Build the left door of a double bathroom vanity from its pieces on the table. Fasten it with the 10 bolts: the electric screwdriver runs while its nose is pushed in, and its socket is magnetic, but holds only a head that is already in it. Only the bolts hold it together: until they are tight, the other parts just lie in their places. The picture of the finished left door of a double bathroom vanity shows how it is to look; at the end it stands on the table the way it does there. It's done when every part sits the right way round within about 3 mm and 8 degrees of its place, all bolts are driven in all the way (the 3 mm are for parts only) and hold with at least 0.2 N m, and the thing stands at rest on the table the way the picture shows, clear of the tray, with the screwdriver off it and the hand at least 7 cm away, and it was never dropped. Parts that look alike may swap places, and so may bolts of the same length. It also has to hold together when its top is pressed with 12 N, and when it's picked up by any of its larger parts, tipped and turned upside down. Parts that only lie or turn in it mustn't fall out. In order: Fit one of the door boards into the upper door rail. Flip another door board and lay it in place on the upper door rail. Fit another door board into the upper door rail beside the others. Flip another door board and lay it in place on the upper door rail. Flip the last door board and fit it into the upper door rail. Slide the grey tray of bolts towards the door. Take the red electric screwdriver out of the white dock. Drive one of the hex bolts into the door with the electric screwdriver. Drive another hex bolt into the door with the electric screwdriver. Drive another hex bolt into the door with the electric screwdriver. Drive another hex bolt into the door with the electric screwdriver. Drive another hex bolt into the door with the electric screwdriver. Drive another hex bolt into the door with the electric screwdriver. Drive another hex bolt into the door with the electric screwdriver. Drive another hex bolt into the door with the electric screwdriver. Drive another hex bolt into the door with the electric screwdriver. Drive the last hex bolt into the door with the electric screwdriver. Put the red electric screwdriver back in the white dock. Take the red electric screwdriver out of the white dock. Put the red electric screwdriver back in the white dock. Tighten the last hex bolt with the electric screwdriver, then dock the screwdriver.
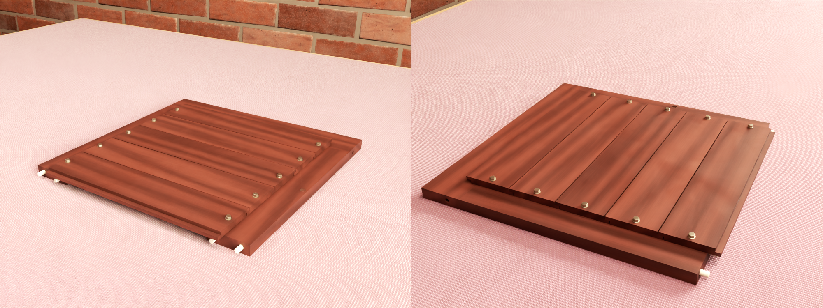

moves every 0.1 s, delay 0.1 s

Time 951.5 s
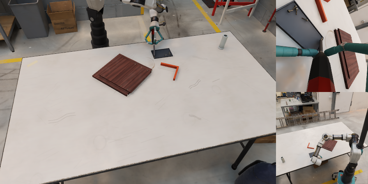C549 R531743580496547412414454479018t500484666i512505667m484507666e499651585

R500499498m516486487
R500500498500500500500
R500502499498500500500m515487488
R500505501495500500500
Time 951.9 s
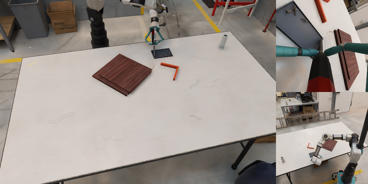C549 R531743579496546411414454480018t500484666i512505667m485507666e499651585

R500507502492500500500m516487488
R500508502491501500500t500514492
R499508502491500500500
R499508501491500500500
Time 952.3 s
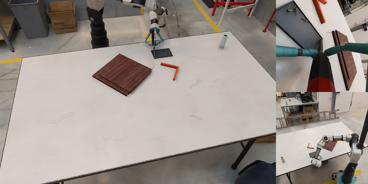C549 R531745579496538408414452484018t500484666i512505667m485507666e499655590

R499508500492500500500t500513492m515486488
R499507499494500500500
R499505497
R499503495499500500500
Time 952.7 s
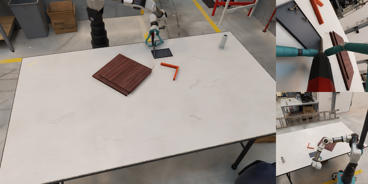C549 R531747580496529404414450489018t500484666i512505667m485507666e500662597

R499502494
R499501493
R499501493
hold
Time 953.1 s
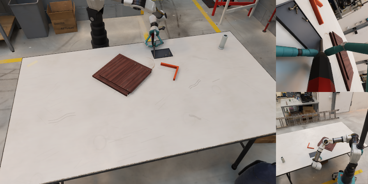C549 R531747579496528404414450489018t500484666i513505667m485507666e500662597

hold
Ri493497496
R499499497
R499497500
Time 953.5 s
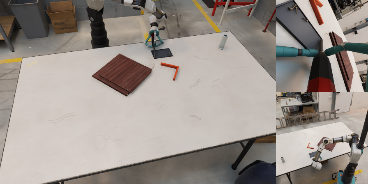C549 R531747579496528404414450489018t500484666i513506667m485507666e500662597

R499495503t500514492
R499493506i493496496
R499489507503501499500t500512493m514487489
R500484508507500499500m514488489
